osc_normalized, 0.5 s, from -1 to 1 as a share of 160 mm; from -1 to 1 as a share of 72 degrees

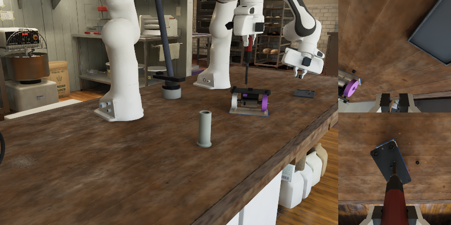R 399 21 291, 0 1 -100, 0 100 1, 27. L 494 404 112, 0 -45 -89, 74 60 -30, 11. Camera 974 -1153 396, -62 72 -30, 76 65 0

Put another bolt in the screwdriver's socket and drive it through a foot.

[0.000, 0.000, 0.000, 0.000, 0.000, 0.000, 1.00, 0.100, 0.260, -0.105, 0.168, -0.150, -0.426, 0.73]
